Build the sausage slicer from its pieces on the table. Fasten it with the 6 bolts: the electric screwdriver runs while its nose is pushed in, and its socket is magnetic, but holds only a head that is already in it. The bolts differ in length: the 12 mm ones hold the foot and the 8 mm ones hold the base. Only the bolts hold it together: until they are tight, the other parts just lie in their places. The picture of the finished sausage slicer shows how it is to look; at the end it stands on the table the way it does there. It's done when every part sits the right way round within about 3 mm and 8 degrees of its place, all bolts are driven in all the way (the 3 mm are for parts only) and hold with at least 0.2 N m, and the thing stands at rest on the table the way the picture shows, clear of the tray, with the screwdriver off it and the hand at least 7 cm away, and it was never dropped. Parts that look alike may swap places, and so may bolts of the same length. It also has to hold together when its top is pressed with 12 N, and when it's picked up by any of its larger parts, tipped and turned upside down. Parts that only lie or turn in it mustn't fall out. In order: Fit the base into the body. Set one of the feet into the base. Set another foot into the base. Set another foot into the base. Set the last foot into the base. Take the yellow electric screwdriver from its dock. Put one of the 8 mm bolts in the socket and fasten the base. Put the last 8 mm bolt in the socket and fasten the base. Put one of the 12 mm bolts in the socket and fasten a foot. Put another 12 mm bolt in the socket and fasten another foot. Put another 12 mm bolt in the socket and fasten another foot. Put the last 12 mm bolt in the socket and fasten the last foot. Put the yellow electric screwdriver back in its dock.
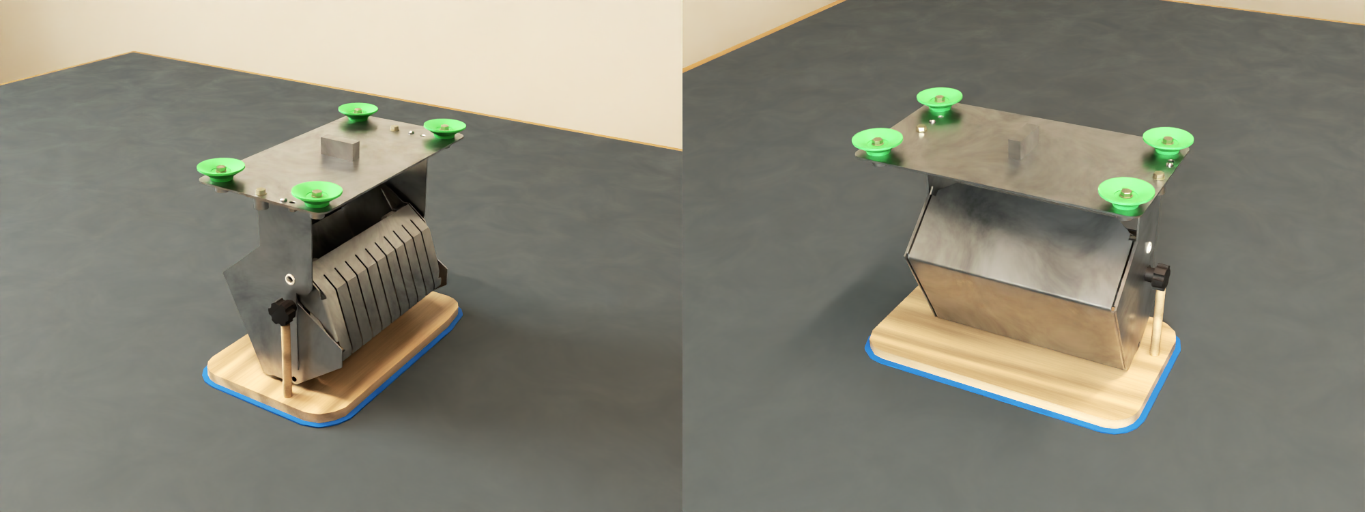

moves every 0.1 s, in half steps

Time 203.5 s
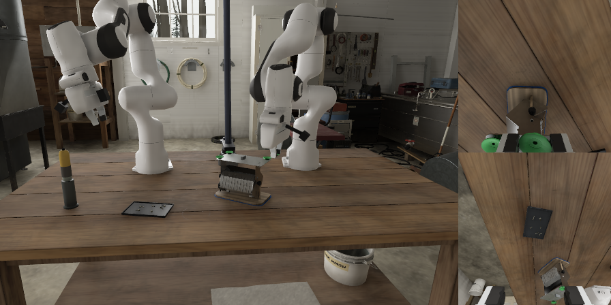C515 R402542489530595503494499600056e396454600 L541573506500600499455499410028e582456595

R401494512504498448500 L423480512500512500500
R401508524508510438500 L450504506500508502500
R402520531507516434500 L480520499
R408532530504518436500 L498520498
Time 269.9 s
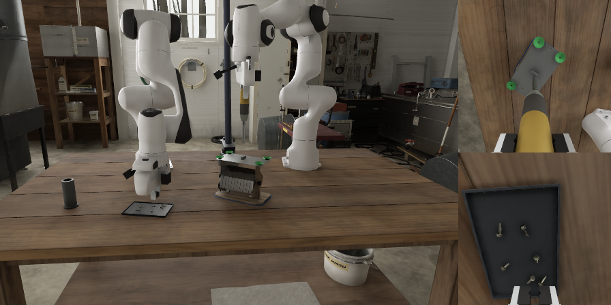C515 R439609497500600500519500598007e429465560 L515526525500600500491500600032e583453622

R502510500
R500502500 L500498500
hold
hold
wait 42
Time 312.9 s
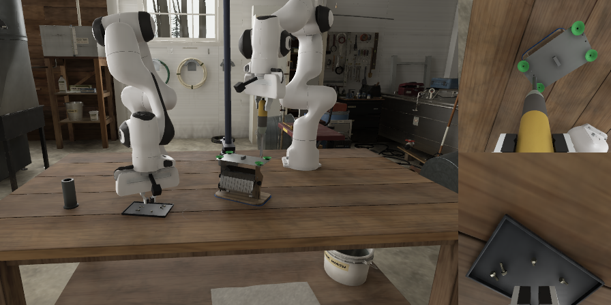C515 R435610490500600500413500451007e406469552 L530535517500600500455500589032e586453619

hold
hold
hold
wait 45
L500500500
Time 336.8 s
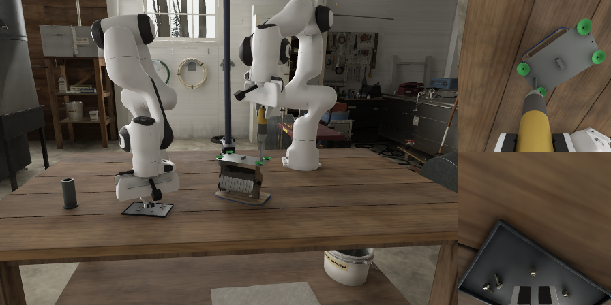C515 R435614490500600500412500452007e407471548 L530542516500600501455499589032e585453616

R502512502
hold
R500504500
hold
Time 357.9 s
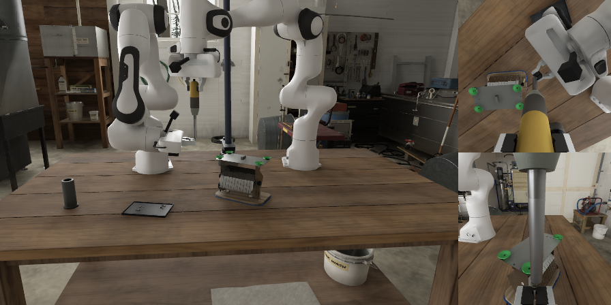C515 R472565521599508509509500400002e414457575 L472520521500600500416500554032e570460591

L496500499
L496500501
L496500501500500500500
L498500500
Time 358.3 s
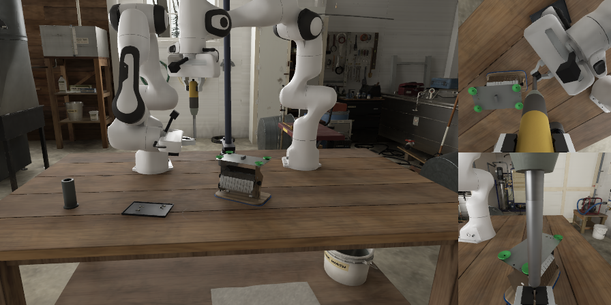C515 R472565521599508509509500400002e414457575 L471520521500600500416500554032e569460591

L496500499
R500500498499500508500 L498500500500506500500
R498500498497500518500 L500500500500516502500
R498498500496500522500 L502498500500530502500
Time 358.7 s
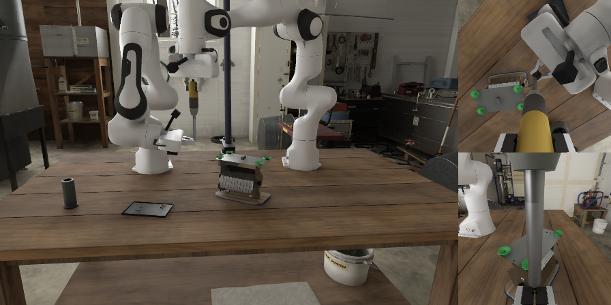C515 R471565521598516509509500400002e414456578 L471520521500600500421500561032e569460590

R498498500498502522500 L500498502500544502500
R500500500500500514500 L500498502500550500500
R500500500499500506500 L500498502500550500500
L500500500500548500500
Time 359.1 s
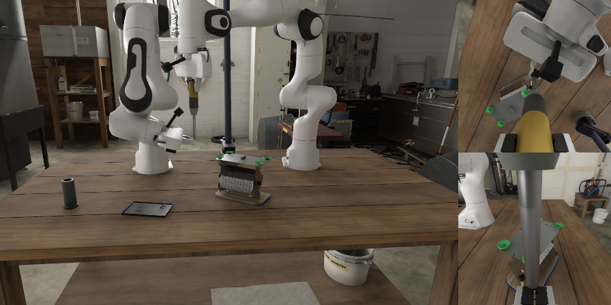C515 R471565521597524508509500400002e415454585 L471520521500600500449500586032e569460590

L500498500500548500500
L500500500500550500500
L500500500500550500500
L500500500500548500500
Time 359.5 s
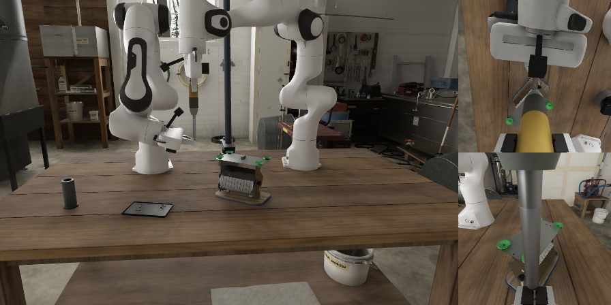C515 R471565521597524508509500400002e415454585 L471520521500600500485500599032e570460590

L500500498500548500500
L500500500500550500500
L500500500498550500500
L500500502498552500500
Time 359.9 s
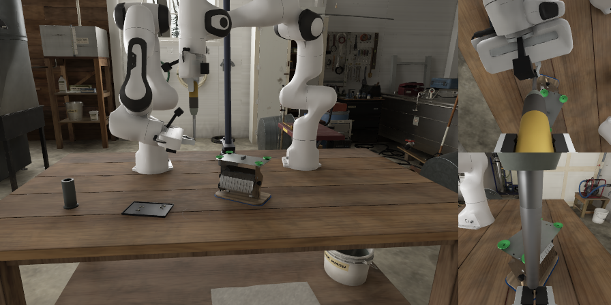C515 R471565521597524508509500400002e415454585 L471520521500600500523500597032e570460589

L500500500500554500500
L500500500500554500500
L500500500500548500500
L500500500500516500500
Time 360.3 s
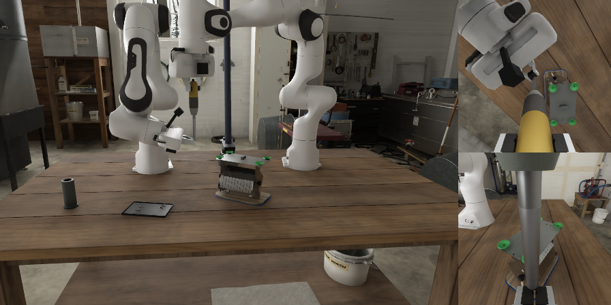C515 R471565521597524508509500400002e415454585 L471520521500600500555500584032e570460589

L500500498500476500500
L500500498500456500500
L500502500500454500500
L500502500500454500500
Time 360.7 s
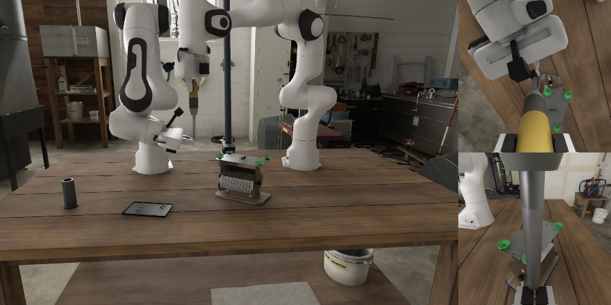C515 R471565521597524509509500400002e415454585 L471520521500600500528500596032e570460589

R500498500 L500502502500456500500
L500500502500472500500
hold
hold
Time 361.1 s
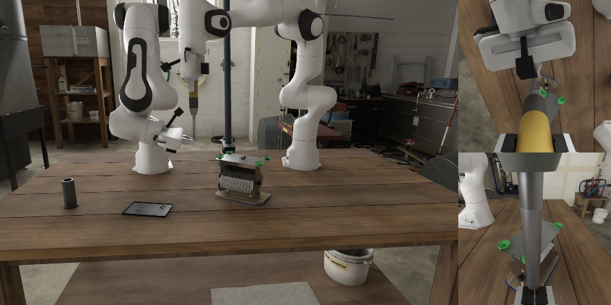C515 R471565521597524509509500400001e415454585 L471520521500600500511500599032e570460590

hold
hold
hold
L500494500
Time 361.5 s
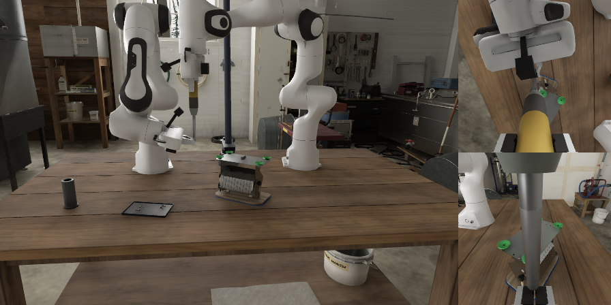C515 R471565521597524509509500400001e415454585 L471520521500600500512500599032e570460590

L500482500
L500476500500514500500
L500476500500536500500
R502500500501500496500 L500482500500550500500
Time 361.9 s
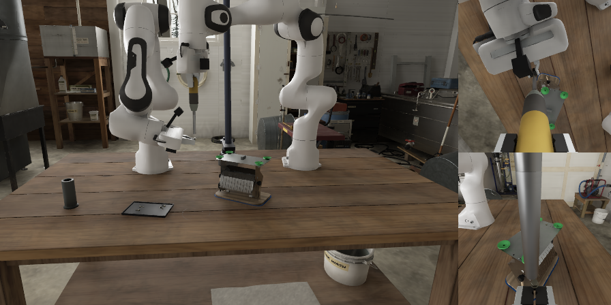C515 R471565521597524508509500400002e415454585 L471517521500600500524500597032e570460590

R502502500502500490500 L500484500500558500500
R502502500502500486500 L500486500500550500500
R502500500503500484500 L502488498500534500500
R502498500501500484500 L502494498500518500500
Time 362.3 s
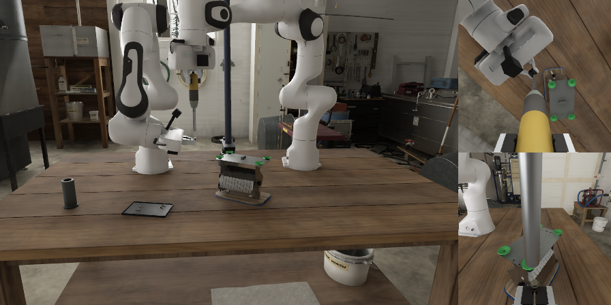C515 R472565521599514509509500400002e414455580 L471514521500600500558500581032e570460590

R502500500501500484500 L500498500500508500500
R500500498502500488500
hold
R500500500
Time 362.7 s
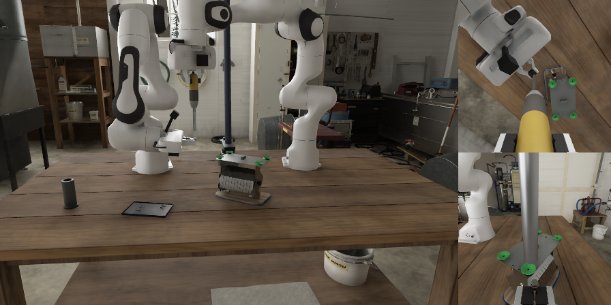C515 R472565521599508509509500400002e414457575 L471514521500600500560500580032e570460589

hold
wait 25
L500500500
L502508498
L504516499
